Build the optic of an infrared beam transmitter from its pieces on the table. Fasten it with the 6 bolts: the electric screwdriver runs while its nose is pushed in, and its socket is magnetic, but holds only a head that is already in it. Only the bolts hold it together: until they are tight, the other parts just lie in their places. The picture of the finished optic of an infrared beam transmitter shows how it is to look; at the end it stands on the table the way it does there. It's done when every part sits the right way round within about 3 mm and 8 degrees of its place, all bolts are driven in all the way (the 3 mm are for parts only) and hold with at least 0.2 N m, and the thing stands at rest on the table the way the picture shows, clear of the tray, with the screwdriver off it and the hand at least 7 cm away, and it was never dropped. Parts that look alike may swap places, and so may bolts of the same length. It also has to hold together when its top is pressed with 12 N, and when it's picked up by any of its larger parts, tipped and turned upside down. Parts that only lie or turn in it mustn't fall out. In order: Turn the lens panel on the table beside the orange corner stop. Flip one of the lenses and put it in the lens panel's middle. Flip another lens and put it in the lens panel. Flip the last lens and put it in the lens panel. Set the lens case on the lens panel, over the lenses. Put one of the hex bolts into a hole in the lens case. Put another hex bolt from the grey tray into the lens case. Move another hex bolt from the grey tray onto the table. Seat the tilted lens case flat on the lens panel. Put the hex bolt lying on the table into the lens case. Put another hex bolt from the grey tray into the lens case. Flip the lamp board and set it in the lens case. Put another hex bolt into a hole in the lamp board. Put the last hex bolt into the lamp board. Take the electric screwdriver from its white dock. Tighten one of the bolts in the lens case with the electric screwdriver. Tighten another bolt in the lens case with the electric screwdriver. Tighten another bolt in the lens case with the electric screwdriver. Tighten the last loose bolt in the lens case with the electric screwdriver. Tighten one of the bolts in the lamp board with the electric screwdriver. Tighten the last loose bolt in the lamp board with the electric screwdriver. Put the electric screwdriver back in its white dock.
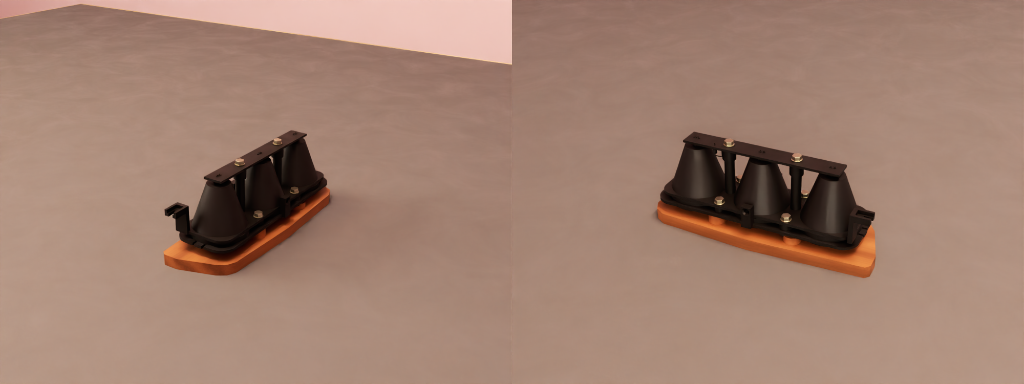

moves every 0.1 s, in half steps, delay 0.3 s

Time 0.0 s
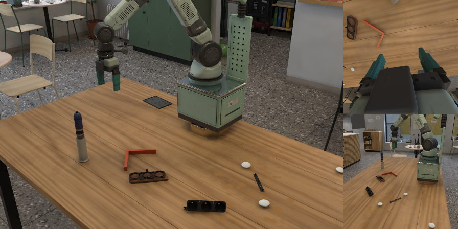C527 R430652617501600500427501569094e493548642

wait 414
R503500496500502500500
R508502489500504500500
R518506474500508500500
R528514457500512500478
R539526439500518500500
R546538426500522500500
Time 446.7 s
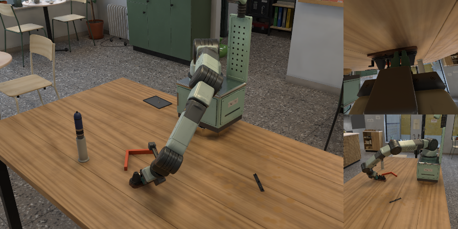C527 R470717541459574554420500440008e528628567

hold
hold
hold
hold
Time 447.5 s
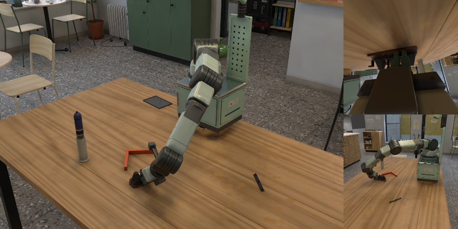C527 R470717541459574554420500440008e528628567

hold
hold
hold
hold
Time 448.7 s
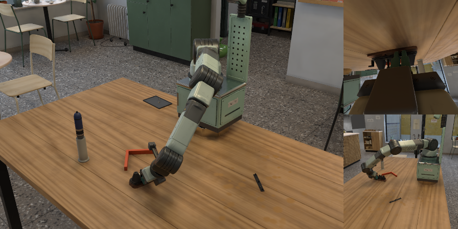C527 R470717541459574554420500440008e528628567

hold
hold
hold
hold
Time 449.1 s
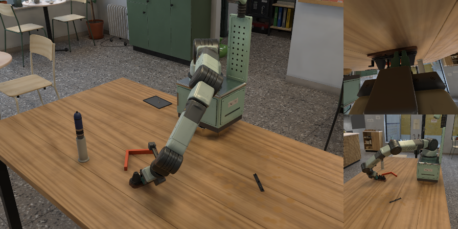C527 R470717541459574554420500440008e528628567

hold
hold
hold
hold
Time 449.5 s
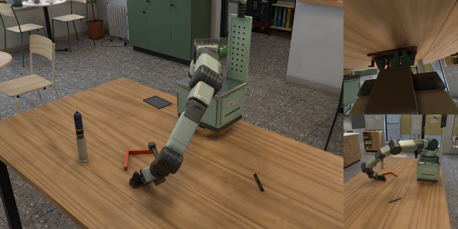C527 R470717541459574554420500440008e528628567

hold
hold
hold
hold
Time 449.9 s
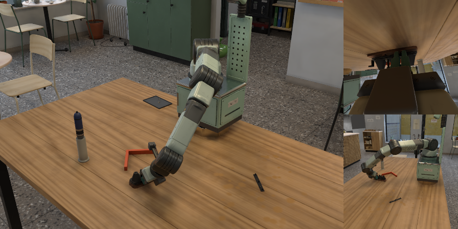C527 R470717541459574554420500440008e528628567

hold
hold
hold
hold
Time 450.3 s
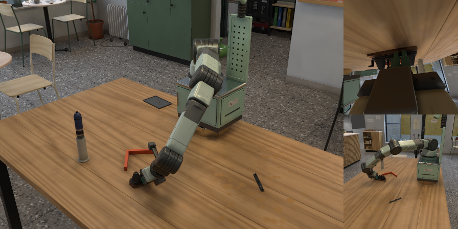C527 R470717541459574554420500440008e528628567

hold
hold
hold
hold
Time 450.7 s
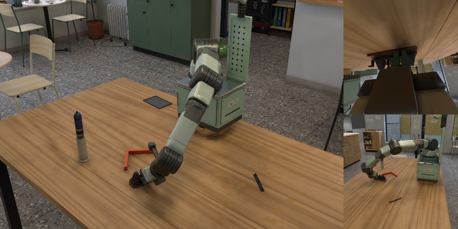C527 R470717541459574554420500440008e528628567

hold
hold
hold
hold
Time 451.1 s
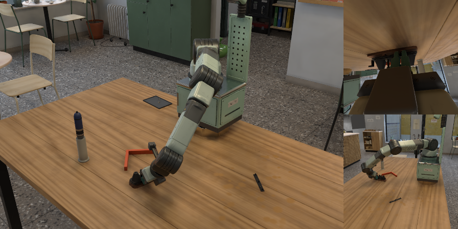C527 R470717541459574554420500440008e528628567

hold
hold
hold
hold
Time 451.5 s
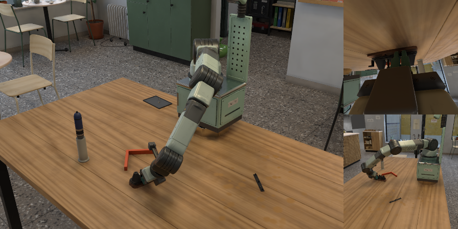C527 R470717541459574554420500440008e528628567

hold
hold
hold
hold
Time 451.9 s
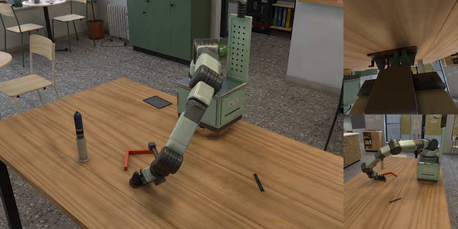C527 R470717541459574554420500440008e528628567

hold
hold
hold
hold
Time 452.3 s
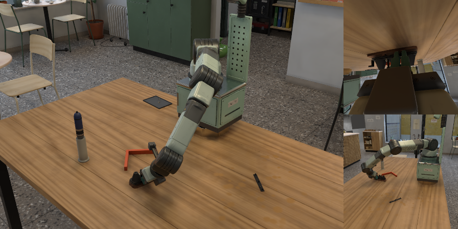C527 R470717541459574554420500440008e528628567

hold
hold
hold
hold
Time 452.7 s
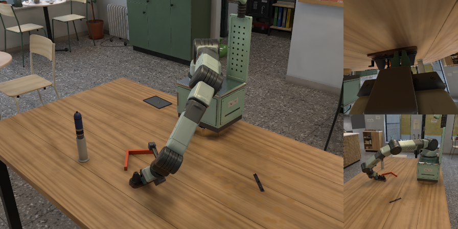C527 R470717541459574554420500440008e528628567

hold
hold
hold
hold
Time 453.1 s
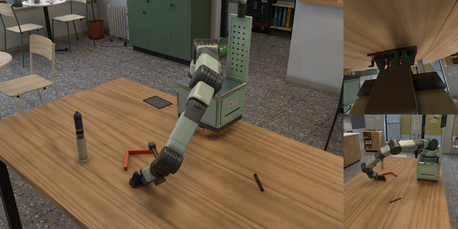C527 R470717541459574554420500440008e528628567

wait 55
R500498500
R500496498
R503492496
R505484495
R511472493500498498500
R517460490501494494500e518468500
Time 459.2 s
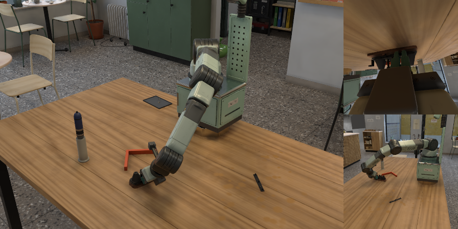C527 R470717540459574554420500440008e528628567

R530452490504486488500
R546446490505478480500
R566448491508466471500
R582452489509456463522
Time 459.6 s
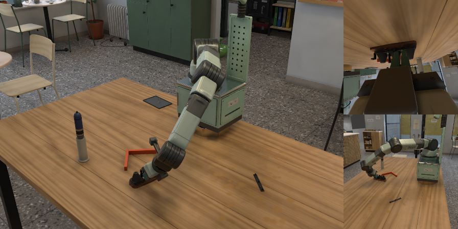C527 R472712539460574553421502438008e530623567

R596462489510448457500
R606470490508442455500
R608480490508438457500
R612486489506434456500
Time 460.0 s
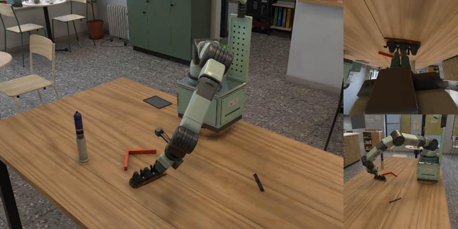C527 R487700537464581547444522420008e537608569

R611494489505434460500e521454521
R612498489503434460500
R614502489503430462500
R611504489501430464500
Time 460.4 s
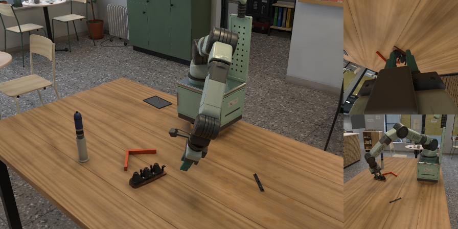C527 R510696535471589536493536407030e542593574

R611508489498430467500
R609510488496428469500e515486510
R613514487494426471500
R607520488493430475500
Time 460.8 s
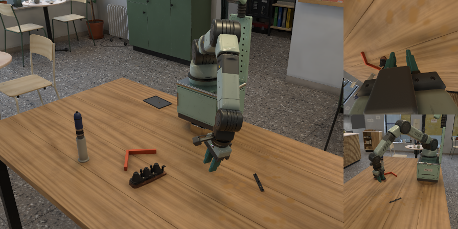C527 R533697532480595526547532418030e545586577

R607528488491430477500
R604536490491430479500
R596544493490436483500
R586548493490444485500
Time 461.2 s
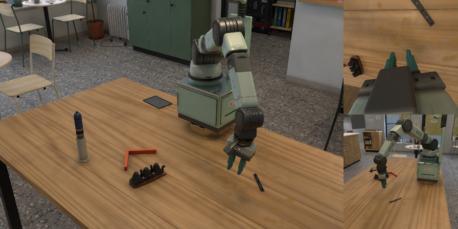C527 R555700530489598513587516453030e548585578

R569550495491454489500
R549546495493468493500
R527536496495480495500
R514526498
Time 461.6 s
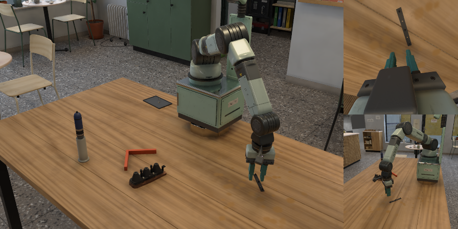C527 R575709528497600504600503495030e551590576

R504514499498496498500
hold
hold
hold
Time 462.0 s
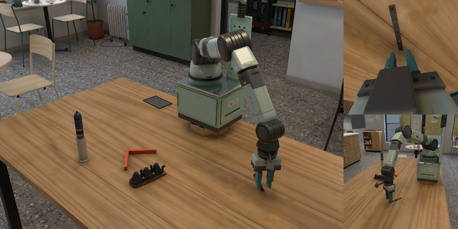C527 R580716528500600501600500507030e553596574

R500500500
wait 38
R500504500
R500508500
R500514500
R502516500
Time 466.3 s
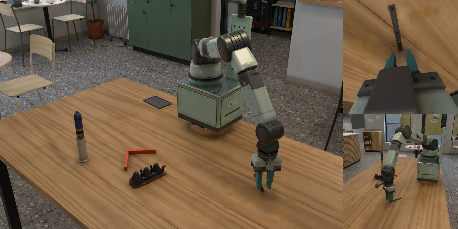C527 R580717528500600500600500508030e553597574

R502516500
R502514500
R500508500
R500504500
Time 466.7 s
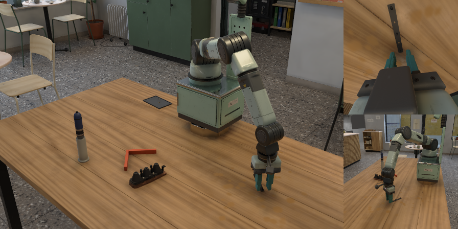C527 R580719528500600500600500508030e553598573

R500502500500500500476
hold
R500500500
hold
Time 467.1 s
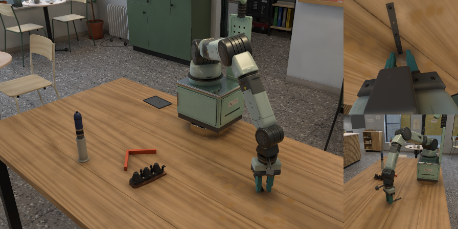C527 R580721528500600500600500508030e553600573

hold
hold
hold
hold
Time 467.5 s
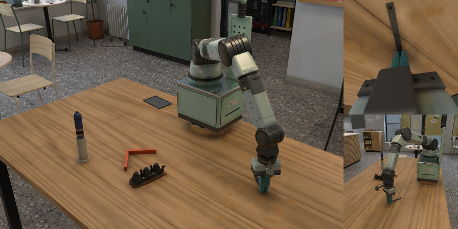C527 R580721528500600500600500508004e553600573

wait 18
R500498500
R500494500
R494484499500506500500e503484506
R486472498500514500500
R474460497498528500500
R458456496498544500500
R446456497498560500500
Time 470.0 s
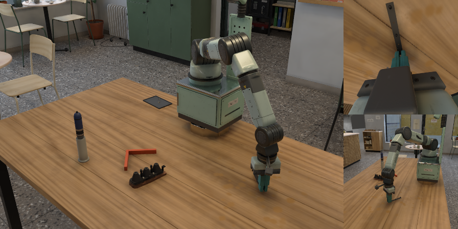C527 R579719528500600500600500505005e553599573

R436458497498574500500
R434464499498580498500
R432472499496582497500
R431478501496580497500
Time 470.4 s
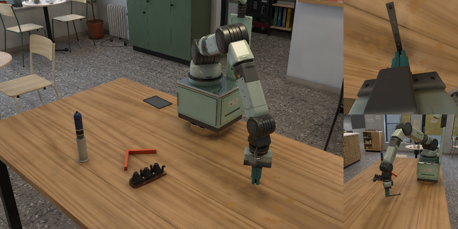C527 R570710527500600499596500471005e551590576

R431482503496580497500e490474513
R431484505499582496500
R435486505499582496500
R434486507497580496500
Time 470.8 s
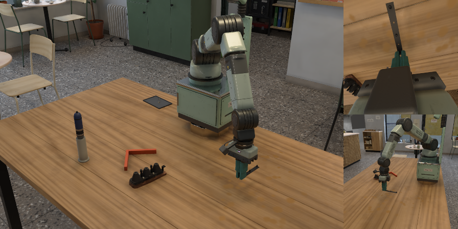C527 R557704527500600496564497424005e547583579

R436488510497582496500
R438490510497582494500e491486509
R440492512497580494500
R440492514497580494500
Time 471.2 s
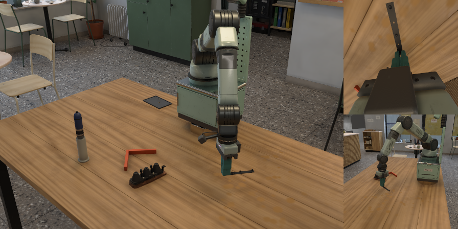C527 R543702528501600493511493401005e544579581

R439492516497582494500
R441494518497582492500
R443494519497580492500
R443494521497578490500
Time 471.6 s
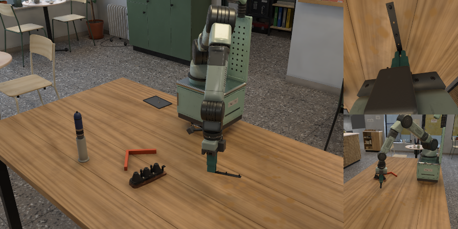C527 R530700531501600491454492411005e541576583

R442494523497582490500
R444496525497580490500e485492506
R446498527497580490500
R446498527497580490500
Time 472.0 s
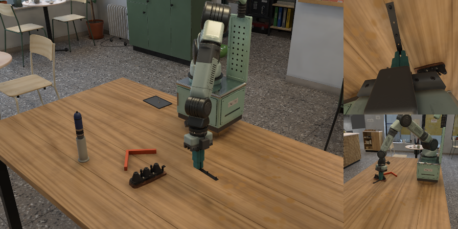C527 R520699534501599488417495445005e536573585

R448498527498578488500
R450498530498578488500
R449498532498578488500
R449498533498580488500e477496507
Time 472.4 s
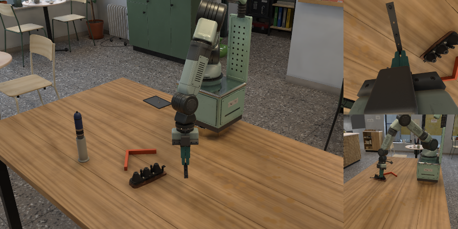C527 R507698540501599485400502508005e532572586

R449500533498580486500
R453502536498580486500
R452504538496580485500e471498506
R454504540496580485500
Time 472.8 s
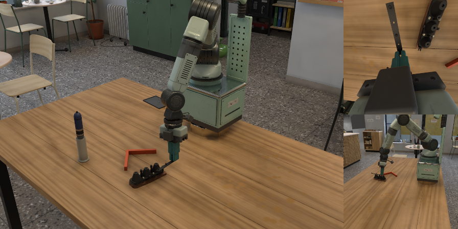C527 R497698547501599483421512560005e527570587

R454504542498578484500
R454504542498576484500
R454504542498578484500
R455506546496580481500
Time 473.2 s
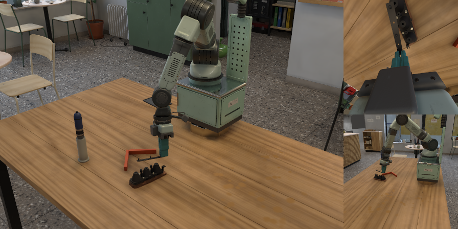C527 R487698555501598480469520593005e521570589

R457508549496578481500
R457510551498578482500e465506507
R459512551498580482500
R459514551498580482500
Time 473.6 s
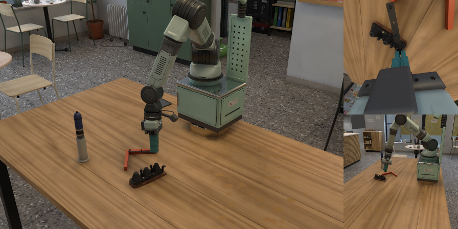C527 R478699564502597477526522594005e513570591

R460514555497578479500
R462518555497576479500
R465526554497574479500e453522508
R469532548498564484500
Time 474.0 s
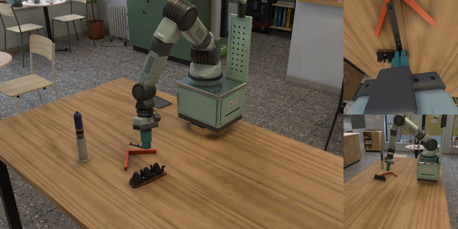C527 R469702574501597475575516564005e505571593

R472534543500554486500
R482532530499538490500
R489528519499522494500
R495522509500510498500
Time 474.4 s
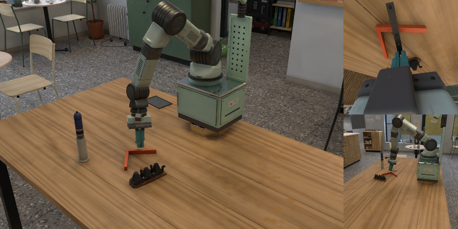C527 R462707585501596472598505520005e495576595

R497516504500504500500
R500510500
R500506500
hold
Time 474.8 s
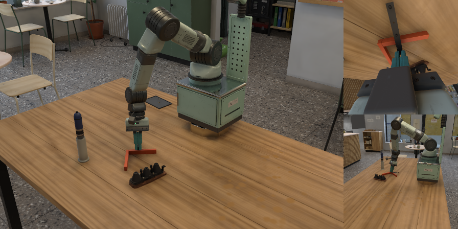C527 R460713589501596472600500505005e489581595

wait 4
R500500500500500498500
hold
hold
R500500500500500500515
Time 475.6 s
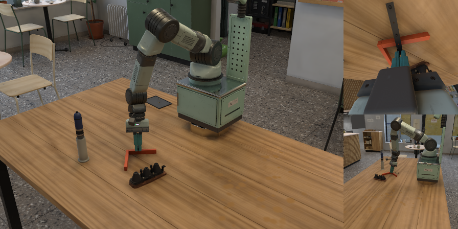C527 R460714589501596472600501505005e488582594

hold
hold
hold
hold
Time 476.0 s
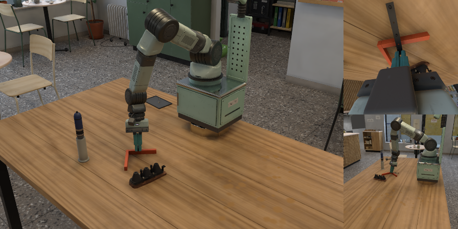C527 R460714589501596472600500505005e488582594

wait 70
R500502500504500501500
R500502500508500501500
R500504498514500500500
R500506498522500501500
R502508498528500502500
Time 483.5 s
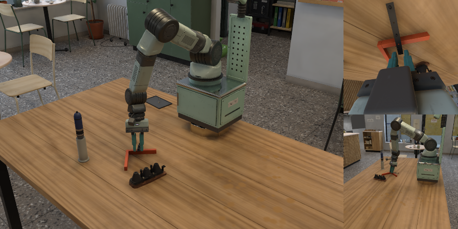C527 R460714589501596472600500504020e488582594

R500508498528498502500
R500506500524498501500
R500504500516500502500
R500502500510502501500
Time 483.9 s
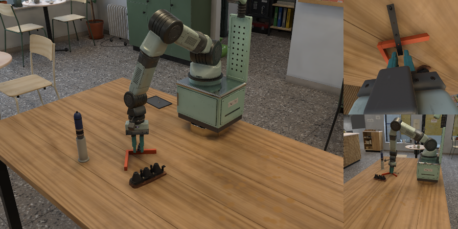C527 R460715588501599487600500505020e493583590

hold
hold
R500500500500500500492
hold
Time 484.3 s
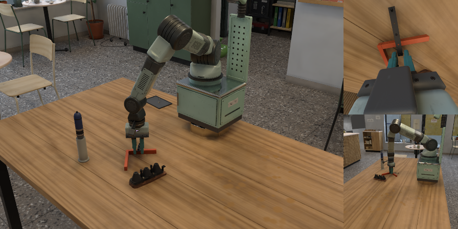C527 R460716588500600499600500505020e501587584

hold
hold
hold
hold
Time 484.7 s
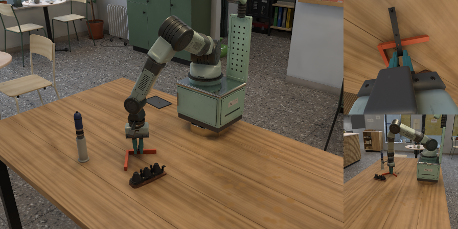C527 R460716588500600500600500505013e501587584

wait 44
R500496500
R500492500498498500500
R501480504495492493500
R501468510492486487500
R500456518483474476500
R501452524476462467500
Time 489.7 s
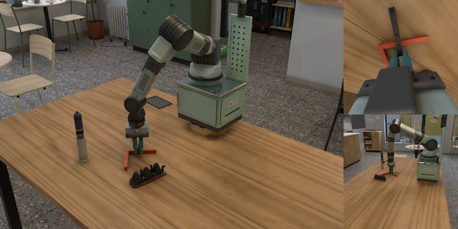C527 R460716588500600500600500505013e501586584

R500450530465454459500
R504456533458450456500
R503460541450448455500e399520579
R503466541443448456500
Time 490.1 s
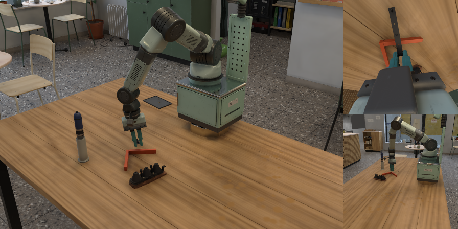C527 R460707592517598490596486523013e492580593

R503472541441454458500
R500474542437458459500
R499480538438464465500
R498486532445472472500
